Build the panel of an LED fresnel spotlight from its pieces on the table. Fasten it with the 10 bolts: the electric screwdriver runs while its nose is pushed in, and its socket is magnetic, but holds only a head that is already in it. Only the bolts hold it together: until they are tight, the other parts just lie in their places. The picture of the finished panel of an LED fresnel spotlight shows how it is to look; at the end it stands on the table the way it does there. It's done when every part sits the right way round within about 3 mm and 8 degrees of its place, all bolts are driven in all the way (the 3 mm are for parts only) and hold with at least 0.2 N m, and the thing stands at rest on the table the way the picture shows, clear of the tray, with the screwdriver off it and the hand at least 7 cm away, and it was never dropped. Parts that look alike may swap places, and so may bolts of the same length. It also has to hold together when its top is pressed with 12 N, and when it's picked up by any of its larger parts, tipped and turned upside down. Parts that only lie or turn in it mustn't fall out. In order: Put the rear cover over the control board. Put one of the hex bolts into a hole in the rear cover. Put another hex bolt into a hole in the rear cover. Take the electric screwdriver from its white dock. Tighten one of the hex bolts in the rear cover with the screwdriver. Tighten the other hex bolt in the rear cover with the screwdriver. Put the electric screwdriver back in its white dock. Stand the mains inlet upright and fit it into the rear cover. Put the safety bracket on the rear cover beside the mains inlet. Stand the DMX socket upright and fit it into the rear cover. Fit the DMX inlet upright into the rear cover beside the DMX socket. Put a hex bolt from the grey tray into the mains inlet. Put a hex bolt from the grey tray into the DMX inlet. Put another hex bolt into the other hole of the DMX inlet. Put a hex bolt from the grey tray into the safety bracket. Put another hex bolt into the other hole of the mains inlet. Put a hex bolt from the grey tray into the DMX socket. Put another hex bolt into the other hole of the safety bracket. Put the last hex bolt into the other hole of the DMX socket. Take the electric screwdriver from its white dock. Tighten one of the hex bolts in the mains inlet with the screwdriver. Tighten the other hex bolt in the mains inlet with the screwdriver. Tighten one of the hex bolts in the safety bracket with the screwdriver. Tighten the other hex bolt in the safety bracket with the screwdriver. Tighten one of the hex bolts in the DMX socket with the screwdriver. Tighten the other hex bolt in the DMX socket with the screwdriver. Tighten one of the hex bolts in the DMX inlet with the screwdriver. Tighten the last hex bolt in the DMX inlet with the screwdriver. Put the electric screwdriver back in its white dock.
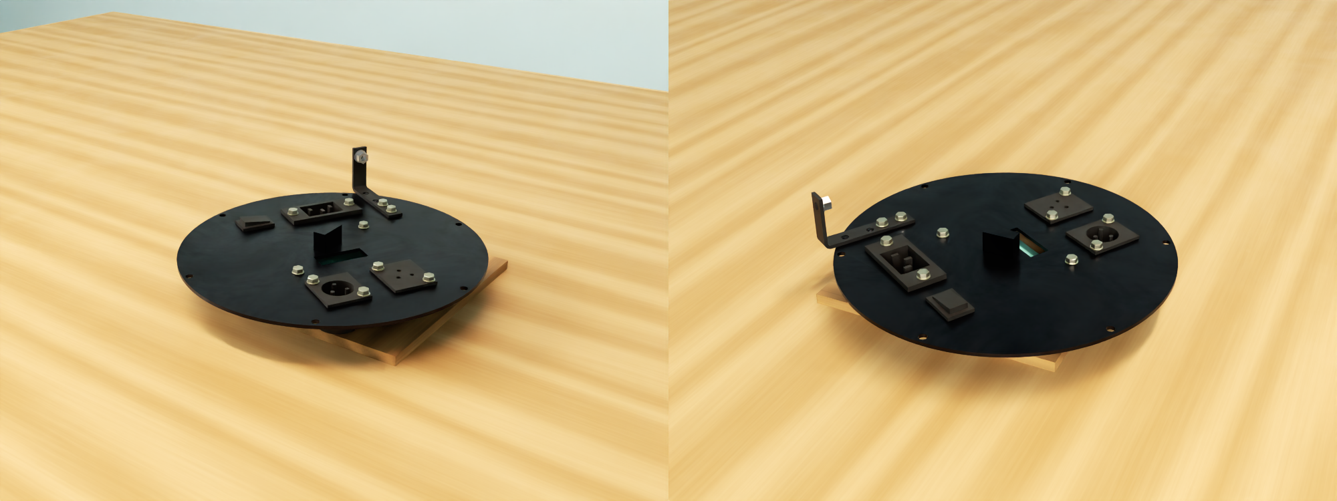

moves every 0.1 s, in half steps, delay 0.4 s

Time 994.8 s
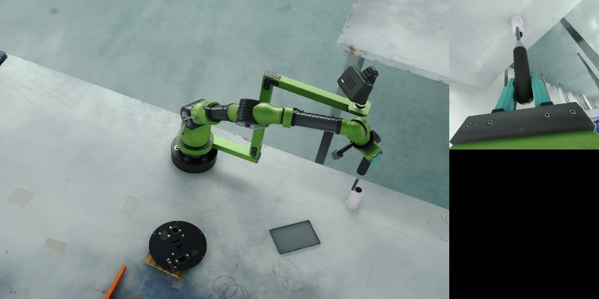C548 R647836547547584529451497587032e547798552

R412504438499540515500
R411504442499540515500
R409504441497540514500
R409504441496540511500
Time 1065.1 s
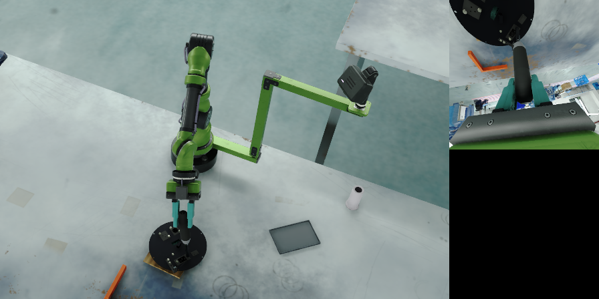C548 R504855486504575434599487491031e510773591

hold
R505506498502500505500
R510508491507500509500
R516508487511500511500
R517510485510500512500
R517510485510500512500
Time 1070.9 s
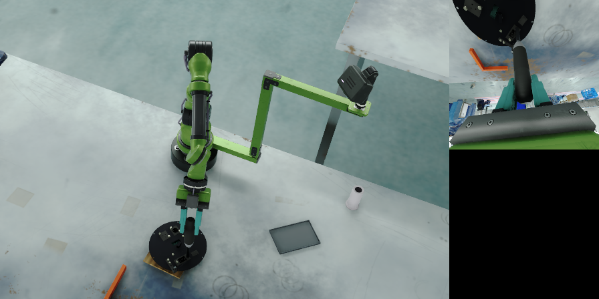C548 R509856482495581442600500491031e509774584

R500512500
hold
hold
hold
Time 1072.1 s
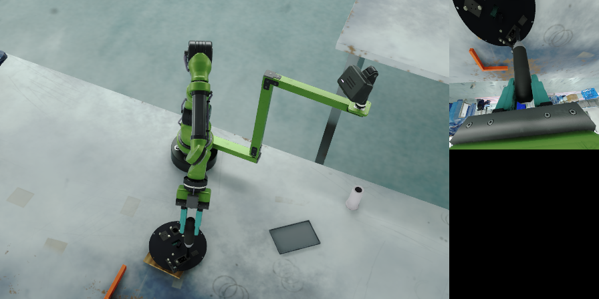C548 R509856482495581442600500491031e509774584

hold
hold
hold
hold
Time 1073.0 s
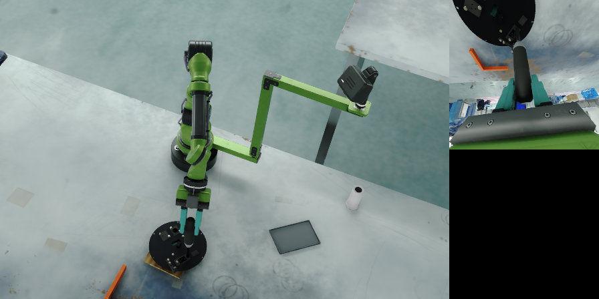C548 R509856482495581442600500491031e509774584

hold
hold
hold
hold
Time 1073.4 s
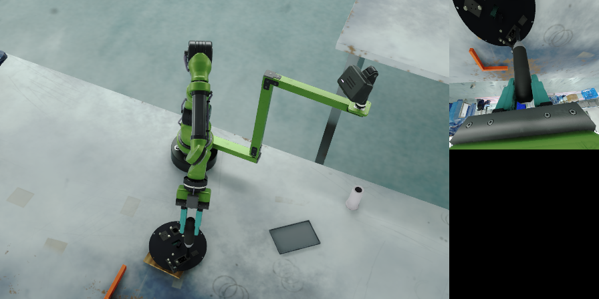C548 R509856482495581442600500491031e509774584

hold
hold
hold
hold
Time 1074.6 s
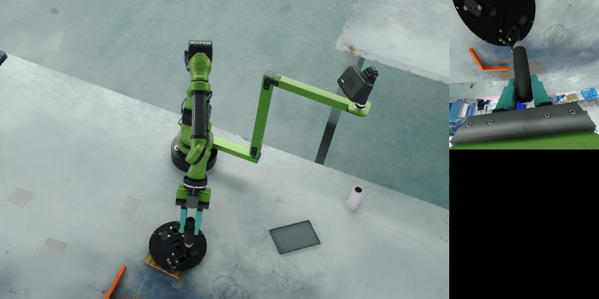C548 R509856482495581442600500491031e509774585

R475502503498500482500
R468504505498500478500
R462506505500500472500
R455508504499500470500
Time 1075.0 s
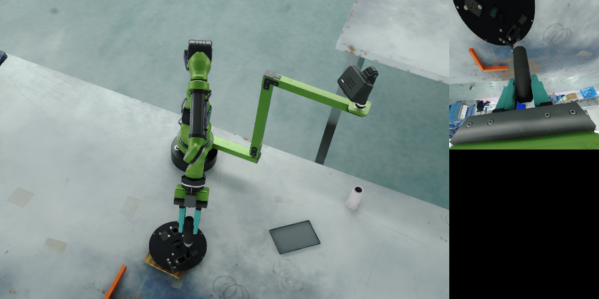C548 R508855482497581442600497491031e509774585

R454510504498500467500
R458512503499502470500
R464510503499502474500e479506477
R473506504498500482500
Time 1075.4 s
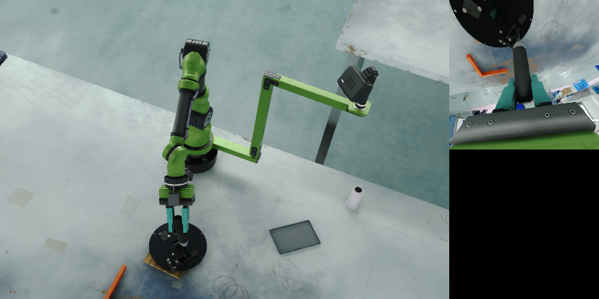C548 R502856483510580441598481491031e506774585

R484498502498500489500
R494490500499500497500
R507480498500500506500
R518474498502500516500
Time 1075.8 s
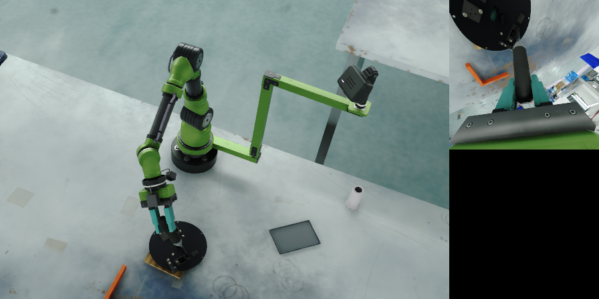C548 R492858483527574439591459491031e501775580

R526472495503500525500
R527474491503500531500
R522478487502500533500
R515484484501500530500
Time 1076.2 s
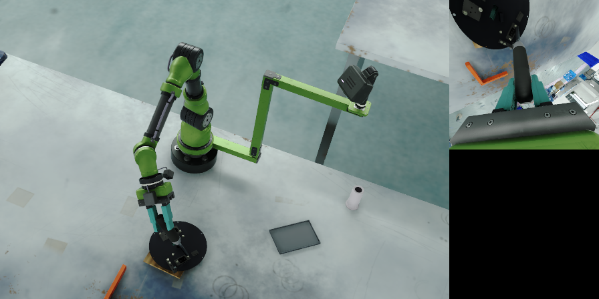C548 R492856484528574439591458492031e501775581

R508490484502500529500
R505496487503500527500
R504504491501500520500
R503504493499500513500
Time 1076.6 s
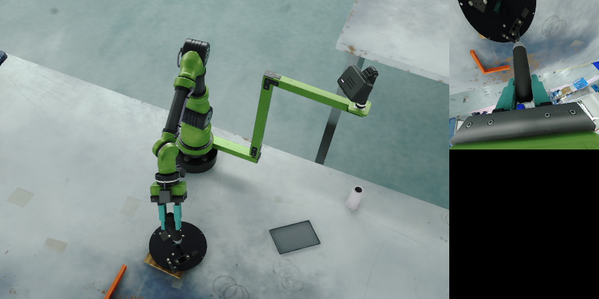C548 R497851481510580441598481491031e506774585

R503502497
hold
hold
hold
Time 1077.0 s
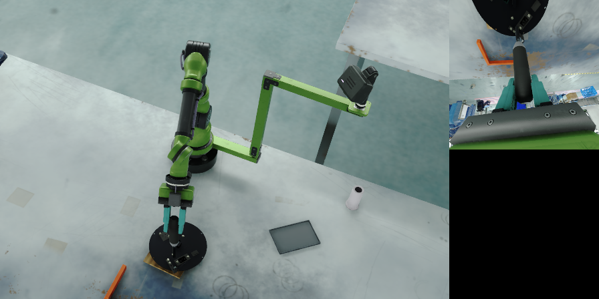C548 R498851479496581442600498491031e507774584

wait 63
R506500496503500503500
R518500487505500508500
R527502480508500512500
R531506480509500514500
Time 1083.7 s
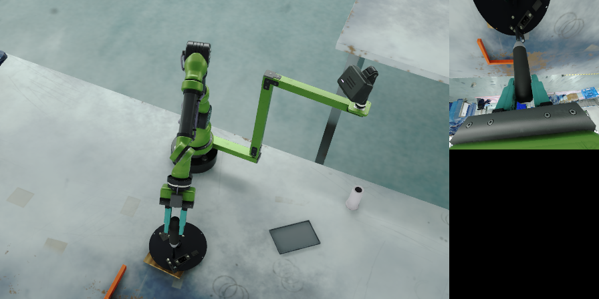C548 R498851478495581442600499491031e508774583

R529508481508500514500
R520506486505500508500
R512504492
hold
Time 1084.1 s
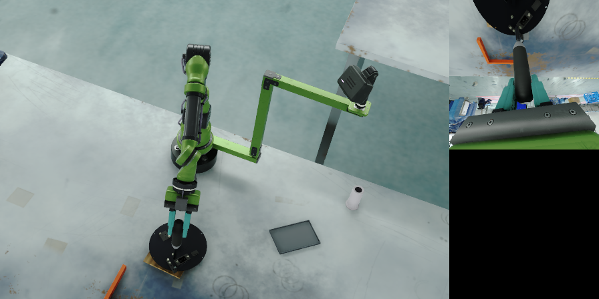C548 R501851477492582444600504491031e508775580

hold
hold
hold
hold
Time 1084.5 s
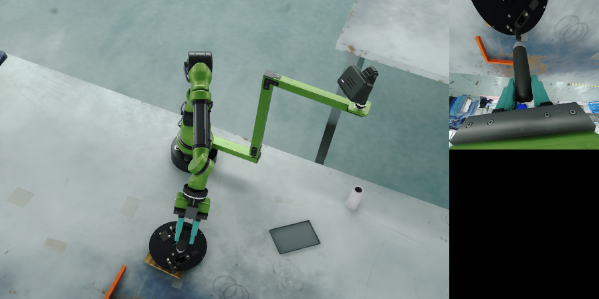C548 R506853473485584449599512491031e509776575

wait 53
R500502500
R500504500
R500504500
R500504500
hold
hold
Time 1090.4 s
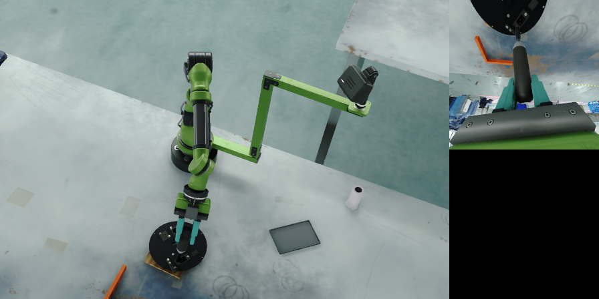C548 R506854473485584448599512491031e509776574

R499508502
R499510502
R499512502502500501500
R499512502
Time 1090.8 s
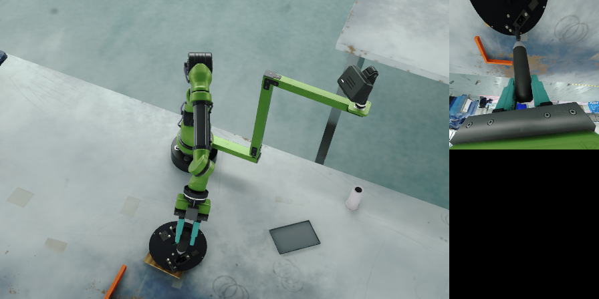C548 R506854473485584448599512491031e509776574

R499512502
R497512503
R493508506500500496500
R486506509495500492500
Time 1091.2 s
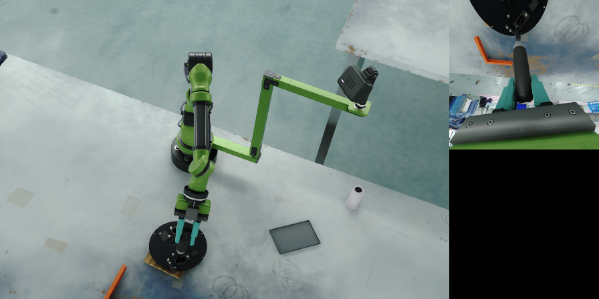C548 R506855473485584448599512492031e510776574

R482508513494500489500
R480508512494500489500
R480508512494502489500
R483510511494502489500
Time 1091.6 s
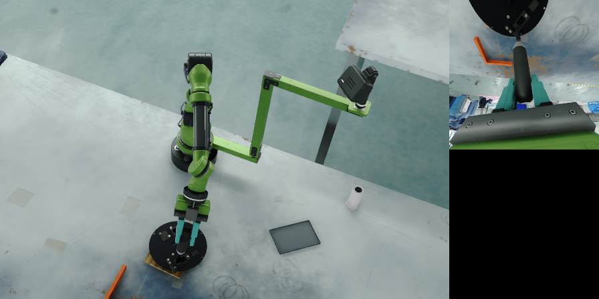C548 R506855473486584448599511492031e509776574

R489510506
hold
hold
hold
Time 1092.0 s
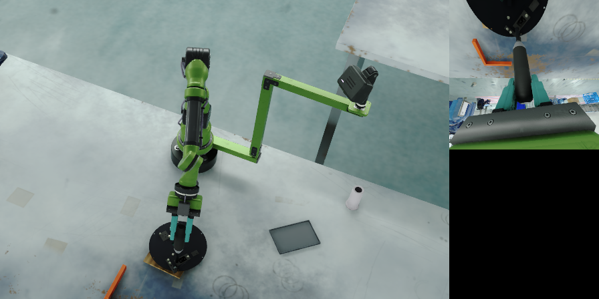C548 R502855475493582443600502492031e507775578

hold
hold
hold
hold
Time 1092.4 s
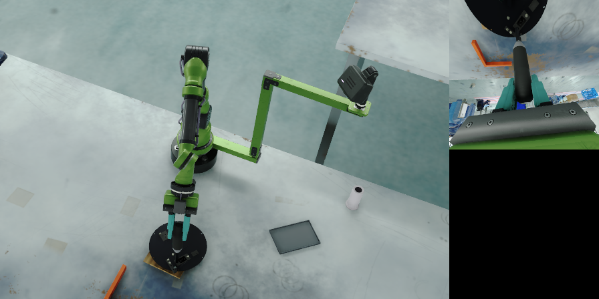C548 R501855476495581442600499491031e507775579

hold
hold
hold
hold
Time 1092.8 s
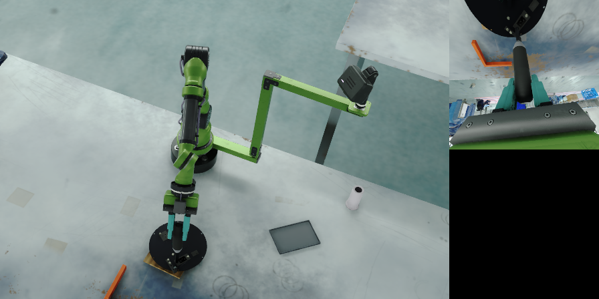C548 R501855476495581442600500491031e507775579

R497510501
hold
hold
R500510500
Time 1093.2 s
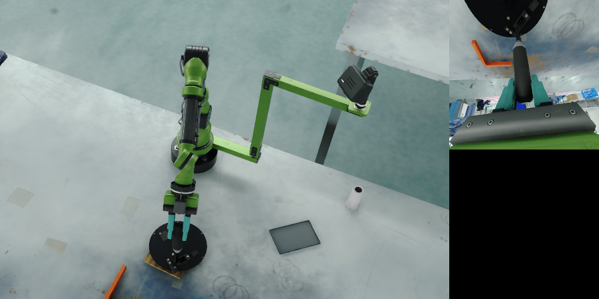C548 R501855476495581442600500491031e507775579

hold
R499510502
R497510501
hold
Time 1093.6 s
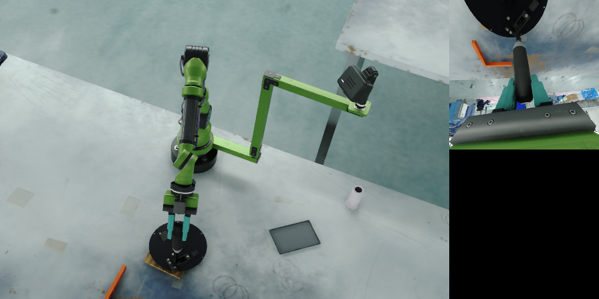C548 R501855476495581442600499491031e507775579

hold
R499512502
hold
hold
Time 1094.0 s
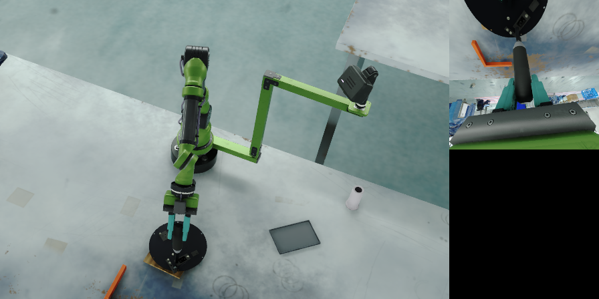C548 R501856476495581442600500491031e507775579

hold
R498512499
hold
hold
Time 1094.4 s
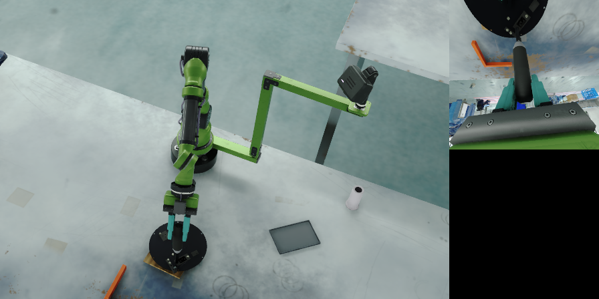C548 R501856476495581442600500491031e507775579

hold
hold
hold
hold
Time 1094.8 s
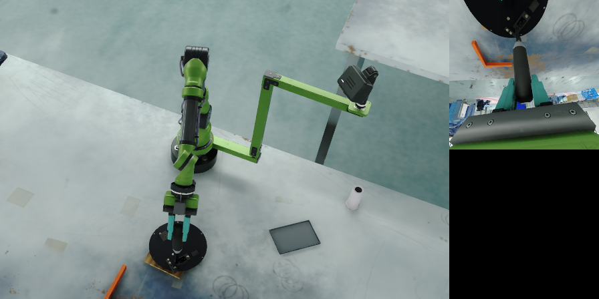C548 R501856476495582442600500491031e507775579

hold
hold
hold
hold
